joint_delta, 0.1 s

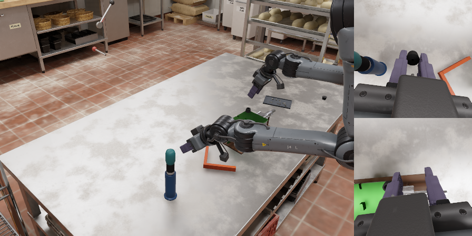R joints 4 3 -12 90 8 -71 -2, 535 -203 939, 40 -3 -92, 8 -99 7, 42. L joints -17 -10 18 102 -10 -40 -10, 457 312 925, 70 6 -71, 5 -100 -3, 23. Torso joints 632. Base. Camera -176 953 1616, 62 -58 -53, -68 -74 1

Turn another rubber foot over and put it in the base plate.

R421494566549468673498500 L522515442479530538511478
